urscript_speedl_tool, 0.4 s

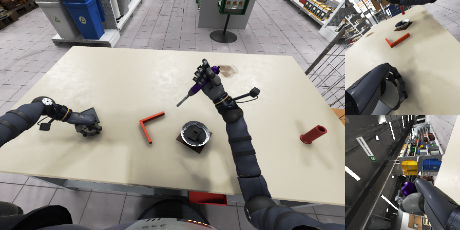R 87 283 424, -70 -71 -3, -9 4 99, 0, tips 34 60 105, 20 36 72, 6 35 71, -9 32 64, -22 31 61. L -373 606 339, 6 98 -21, -95 -1 -32, 0, tips 18 -39 104, 19 -55 106, 7 -44 65, -10 -42 57, -22 -41 52. Base. Camera 1359, 0 80 60, 100 0 0

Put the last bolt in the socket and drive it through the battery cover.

speedl(in_tool([0.000, 0.000, 0.000, 0.00, 0.00, 0.00]), a=5) # right
rq_move(255) # right
set_thumb([0.000, 0.000, 0.000]) # right
set_index([0.000, 0.000, 0.000]) # right
set_middle([0.000, 0.000, 0.000]) # right
set_ring([0.000, 0.000, 0.000]) # right
set_little([0.000, 0.000, 0.000]) # right
speedl(in_tool([0.000, -0.002, -0.006, 0.00, 0.00, 0.00]), a=5) # left
rq_move(254) # left
set_thumb([0.000, 0.000, 0.000]) # left
set_index([0.000, 0.004, 0.000]) # left
set_middle([0.000, 0.000, 0.000]) # left
set_ring([0.000, 0.000, 0.000]) # left
set_little([0.000, 0.000, 0.000]) # left
set_base([0.000, 0.000, 0.000])
